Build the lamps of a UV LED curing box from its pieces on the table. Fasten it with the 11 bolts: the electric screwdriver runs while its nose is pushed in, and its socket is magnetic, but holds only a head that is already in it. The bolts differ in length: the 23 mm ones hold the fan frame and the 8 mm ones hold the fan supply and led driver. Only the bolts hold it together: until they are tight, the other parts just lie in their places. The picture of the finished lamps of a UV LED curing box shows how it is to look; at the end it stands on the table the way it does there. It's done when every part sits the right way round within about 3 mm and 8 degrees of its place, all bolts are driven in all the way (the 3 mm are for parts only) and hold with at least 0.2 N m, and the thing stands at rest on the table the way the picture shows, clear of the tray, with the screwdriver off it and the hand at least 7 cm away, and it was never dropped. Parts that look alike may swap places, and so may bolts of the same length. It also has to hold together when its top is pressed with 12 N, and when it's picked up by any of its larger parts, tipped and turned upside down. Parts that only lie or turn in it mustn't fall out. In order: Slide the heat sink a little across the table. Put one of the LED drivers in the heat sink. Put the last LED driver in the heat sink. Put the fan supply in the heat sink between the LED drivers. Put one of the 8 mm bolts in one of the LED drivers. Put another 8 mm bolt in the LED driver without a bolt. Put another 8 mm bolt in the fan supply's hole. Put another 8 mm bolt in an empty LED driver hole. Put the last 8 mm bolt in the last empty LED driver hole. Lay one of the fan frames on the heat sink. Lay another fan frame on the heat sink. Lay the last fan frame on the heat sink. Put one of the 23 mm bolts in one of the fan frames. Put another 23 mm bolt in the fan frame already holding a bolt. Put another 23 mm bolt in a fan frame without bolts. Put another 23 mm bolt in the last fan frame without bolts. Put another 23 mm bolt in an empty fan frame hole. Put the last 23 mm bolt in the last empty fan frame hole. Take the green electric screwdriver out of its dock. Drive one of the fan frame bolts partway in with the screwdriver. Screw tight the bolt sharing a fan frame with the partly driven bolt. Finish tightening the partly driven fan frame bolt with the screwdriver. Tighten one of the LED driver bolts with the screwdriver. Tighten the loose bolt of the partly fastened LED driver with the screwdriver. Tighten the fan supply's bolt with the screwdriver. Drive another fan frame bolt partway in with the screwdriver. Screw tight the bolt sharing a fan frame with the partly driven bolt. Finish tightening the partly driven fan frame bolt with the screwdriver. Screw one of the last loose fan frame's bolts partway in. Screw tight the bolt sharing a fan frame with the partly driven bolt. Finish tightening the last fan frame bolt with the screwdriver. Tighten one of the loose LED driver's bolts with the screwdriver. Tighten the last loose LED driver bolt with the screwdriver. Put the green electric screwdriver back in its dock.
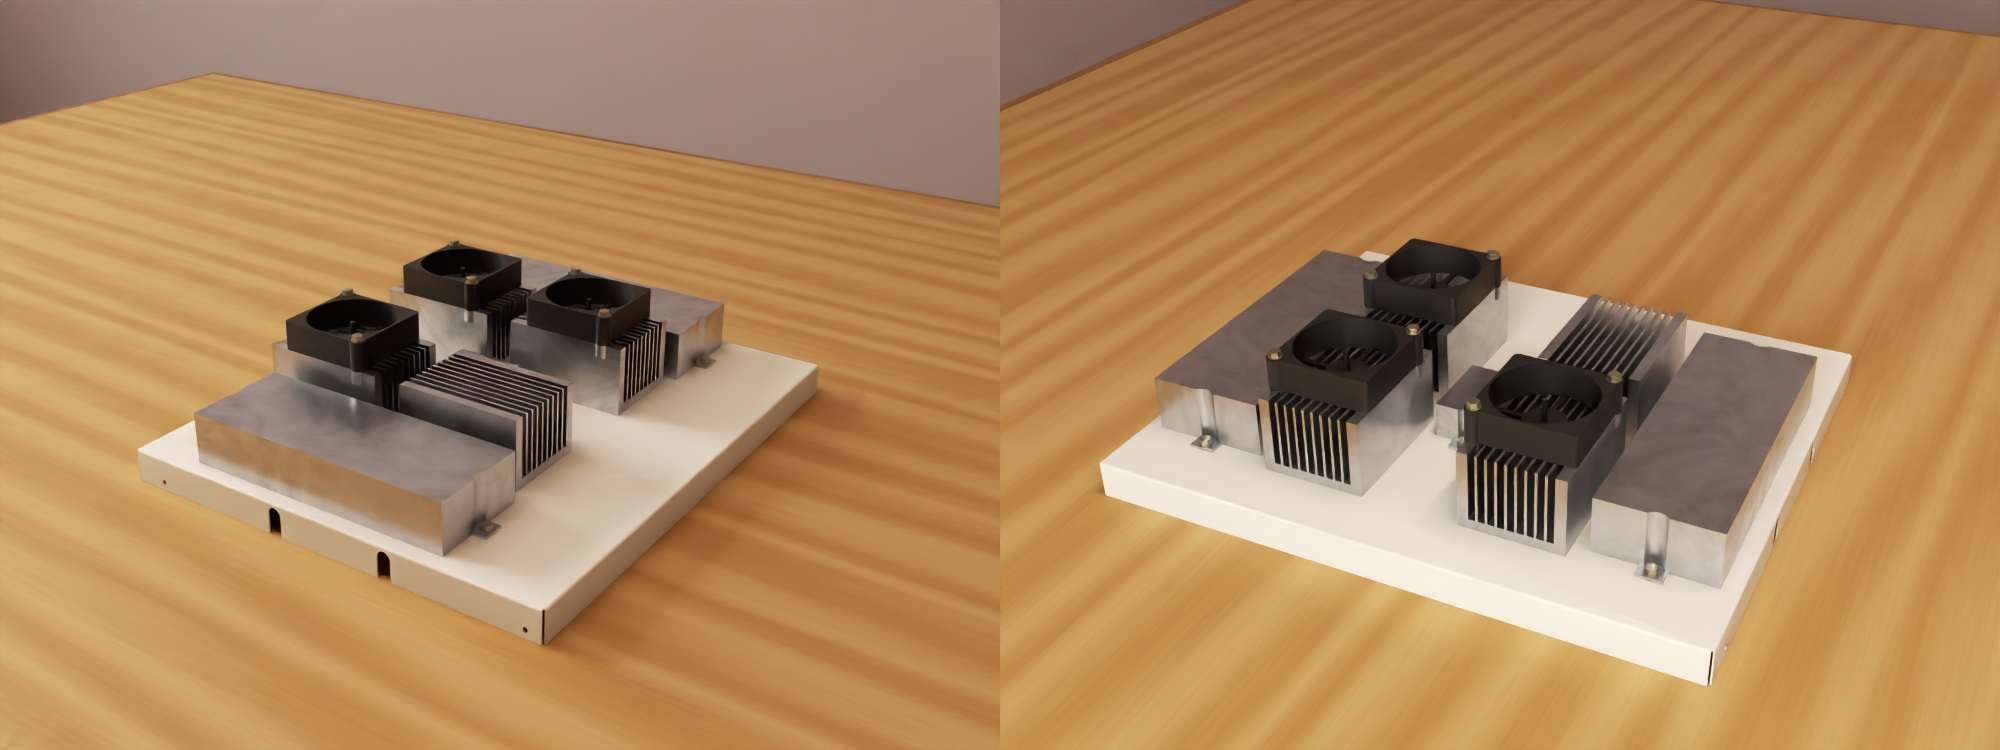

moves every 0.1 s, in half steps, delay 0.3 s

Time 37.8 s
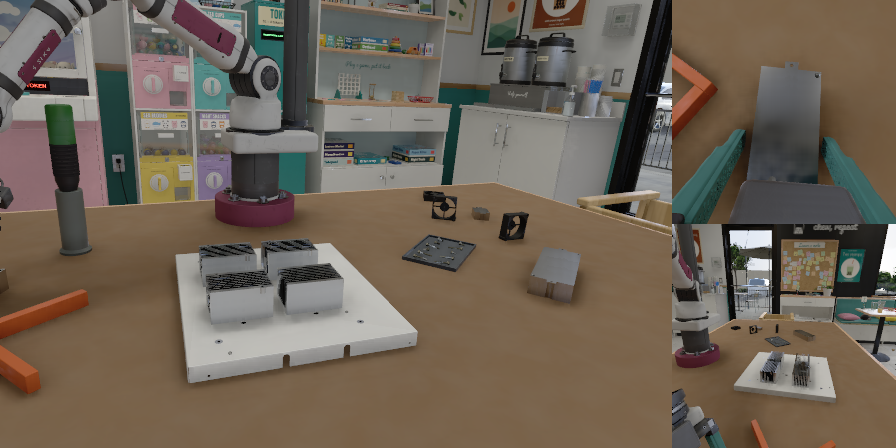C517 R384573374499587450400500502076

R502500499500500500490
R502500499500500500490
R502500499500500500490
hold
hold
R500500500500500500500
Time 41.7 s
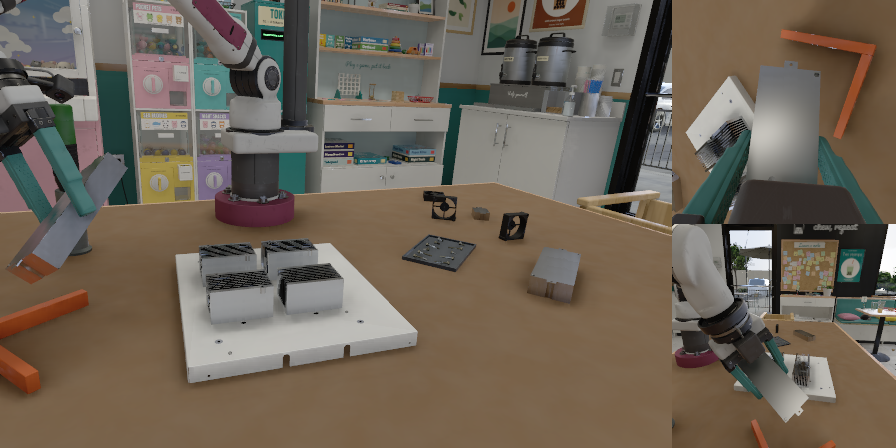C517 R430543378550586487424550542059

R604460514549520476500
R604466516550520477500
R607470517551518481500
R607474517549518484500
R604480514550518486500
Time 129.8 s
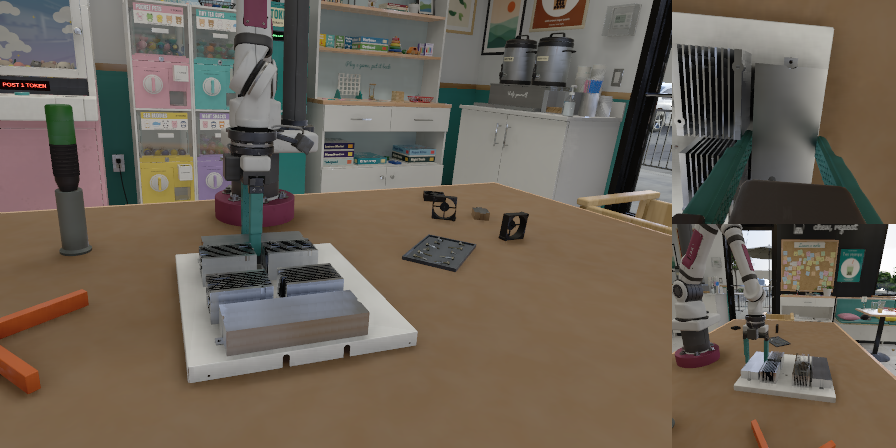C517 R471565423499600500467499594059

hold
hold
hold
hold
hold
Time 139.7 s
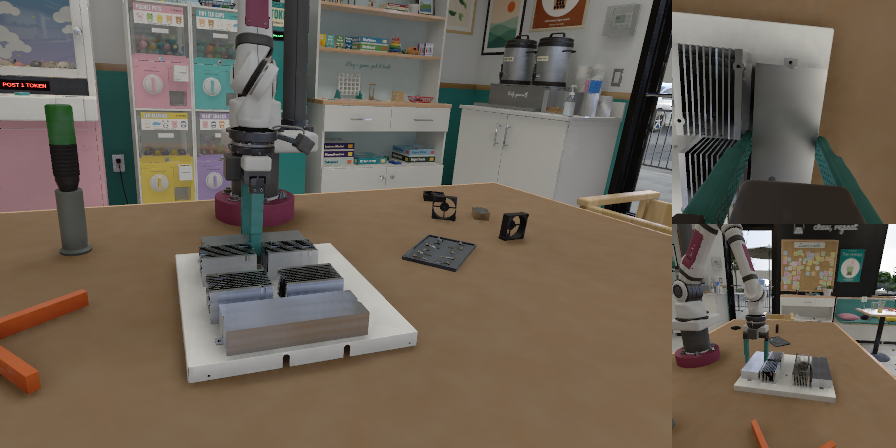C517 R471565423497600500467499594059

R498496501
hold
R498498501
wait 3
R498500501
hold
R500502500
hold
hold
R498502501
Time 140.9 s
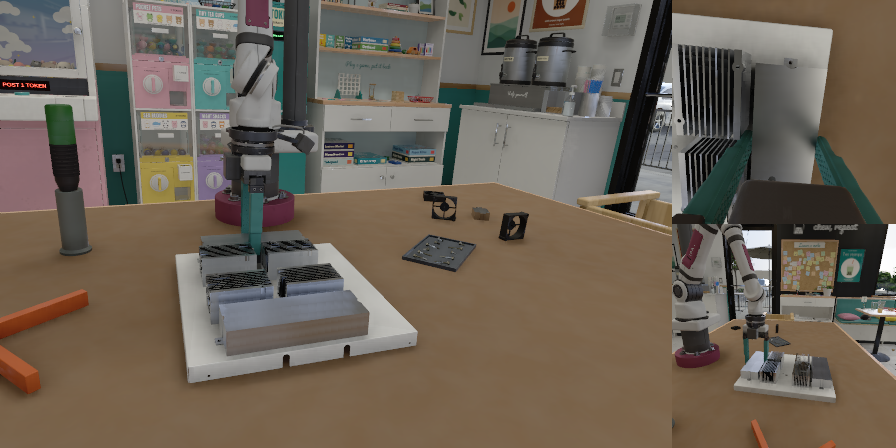C517 R471565423497600500467499594059

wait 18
R499500502
hold
R499502504
hold
R497502503
R498502501
hold
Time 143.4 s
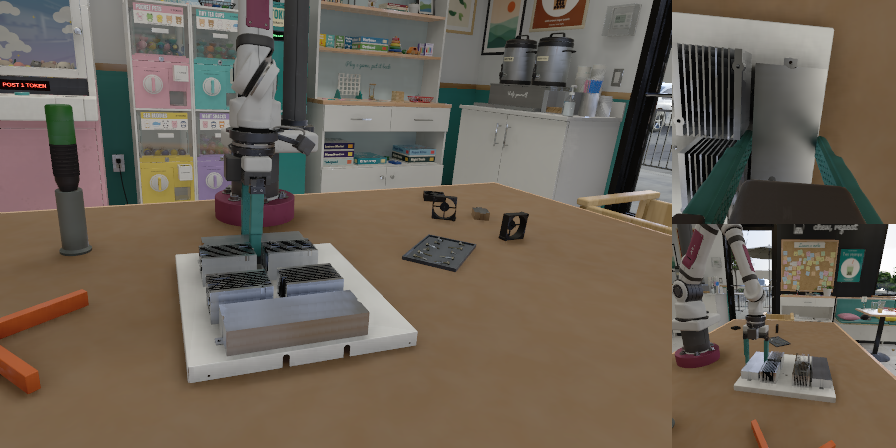C517 R471566423497600500467499594059

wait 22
R498496501
R500480500
R501462502
R502452501
R500452506
R499456517
R499458517499500498500
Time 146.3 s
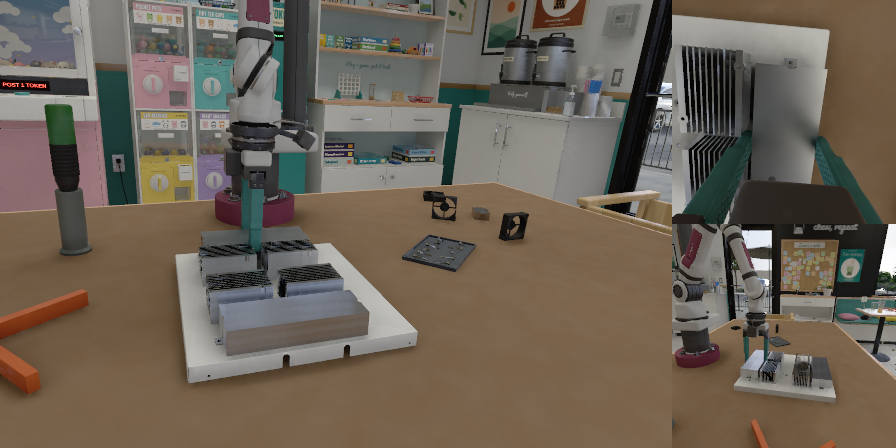C517 R471562423497600501467498594059

R501460504
R507464479
R512470453
R515478437
R516488431
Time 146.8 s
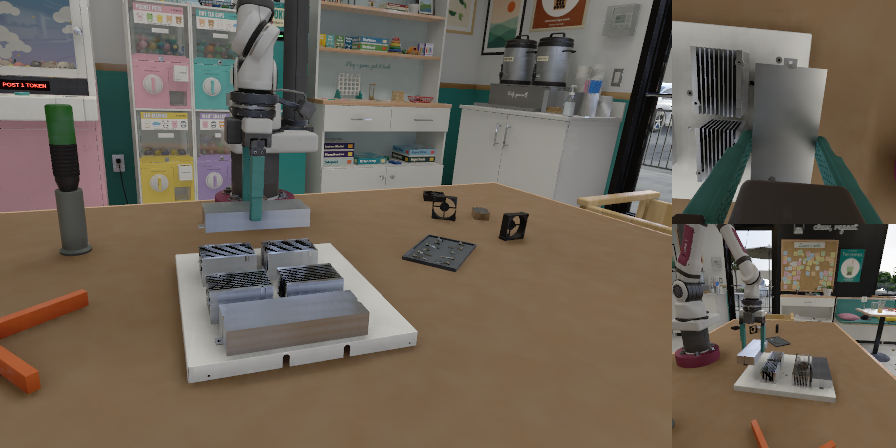C517 R471552426498600500467499594059

R513496438
R508506450498500499500
R505512467
R502514487
R501510498
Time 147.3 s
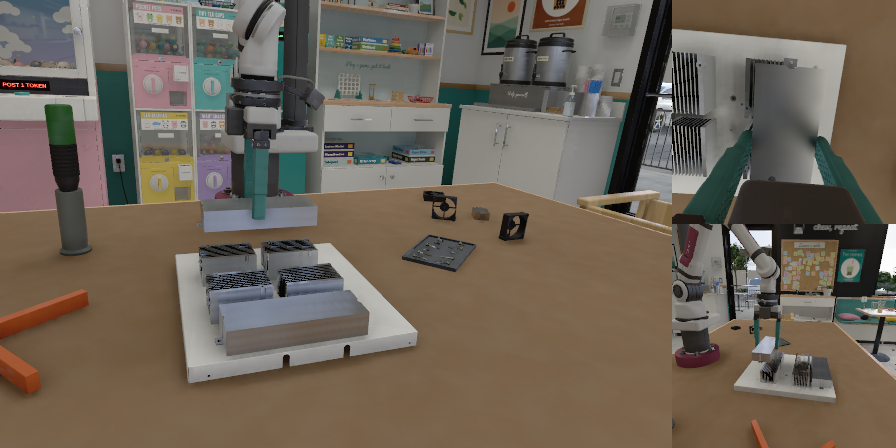C517 R474548412498600501467498594059

hold
hold
hold
hold
hold
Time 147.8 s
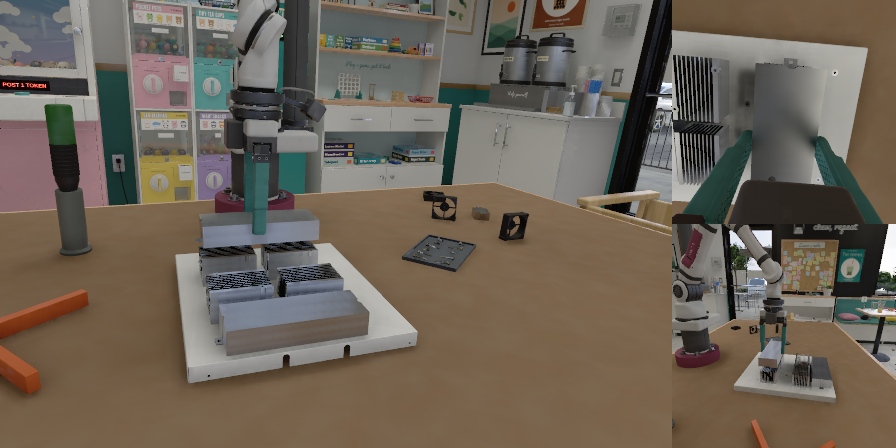C517 R475551408498600500467499594059

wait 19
R500498500
R499500498
R499502498
R500504500
R501504502
R501504502
R500502500
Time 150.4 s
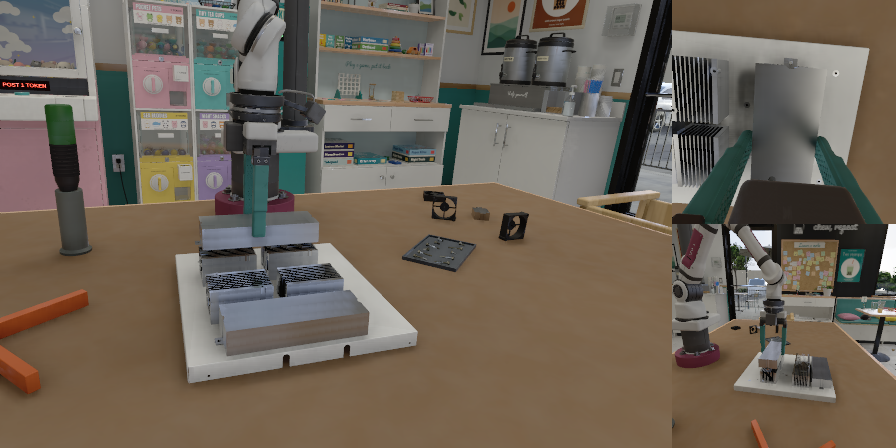C517 R475553408498600500467499594059

R500502500
R499500498
R500500500
R500500500
R500500500
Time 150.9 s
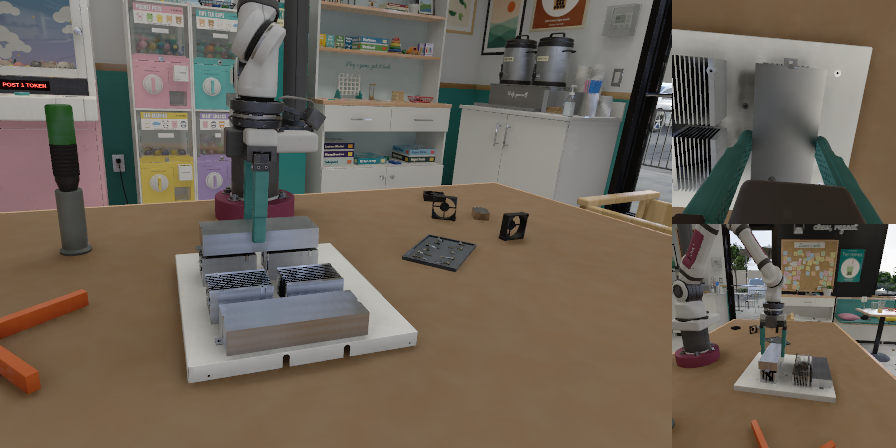C517 R475554408498600500467499594059

R500500500
R500500500
hold
R500500500
hold
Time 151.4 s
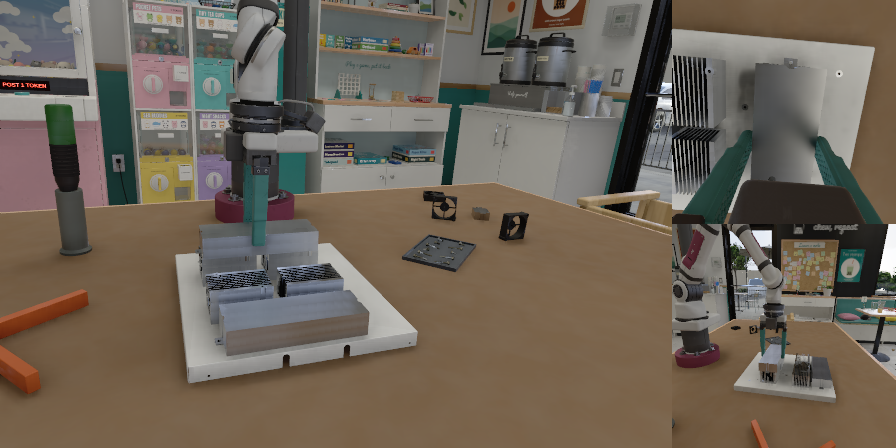C517 R475556407498600500467499594059

hold
hold
R500496500
hold
hold
hold
hold
hold
hold
hold
hold
hold
R500498500
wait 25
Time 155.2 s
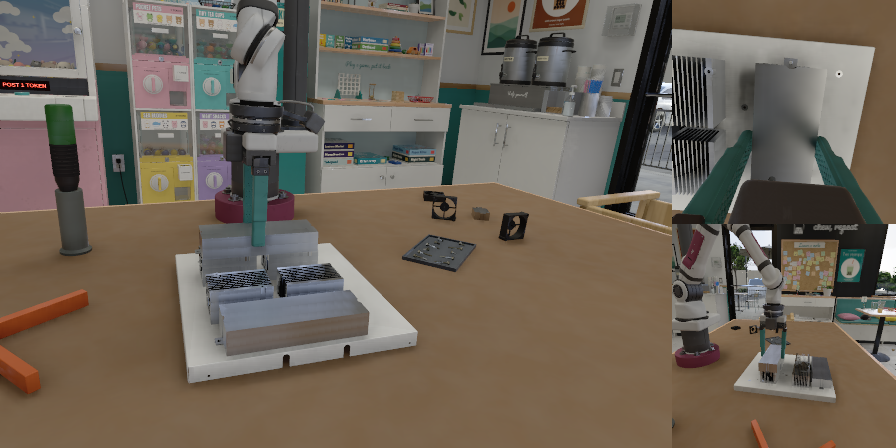C517 R475556408498600500467499594059

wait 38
R500492500
R500480500
R498468507
R495468524
R492476546
R487484564
R485490571
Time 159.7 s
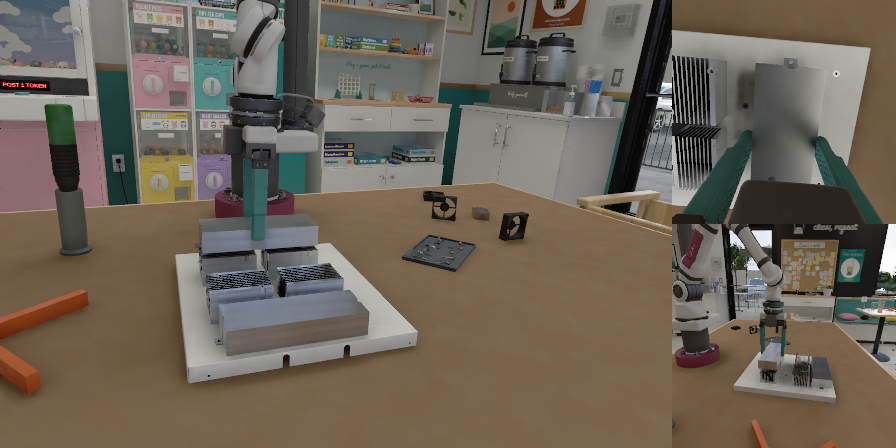C517 R474553408498600500467499594059

R487498564
R491504548
R494512523
R498520501
R501524487502498499500
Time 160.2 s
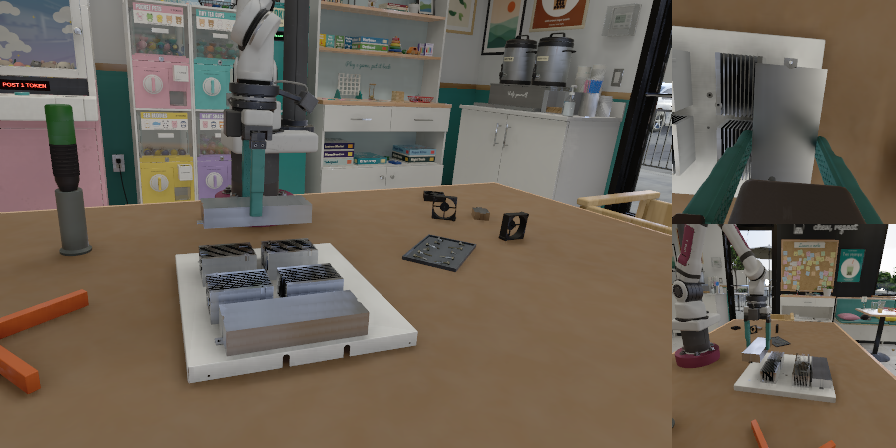C517 R471550424498600499467500594059

R499524484
R499520490500500500500
R499512496
R500504500
hold
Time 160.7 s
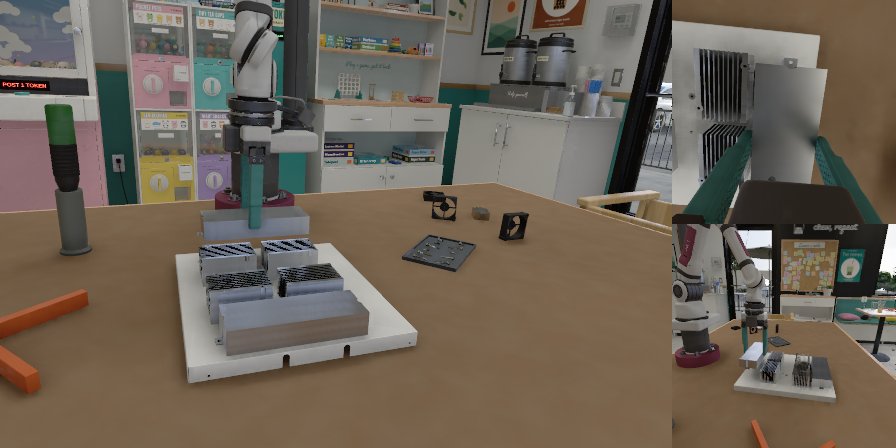C517 R471556424498600501466498594059

hold
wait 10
R502498499
hold
R502500499
hold
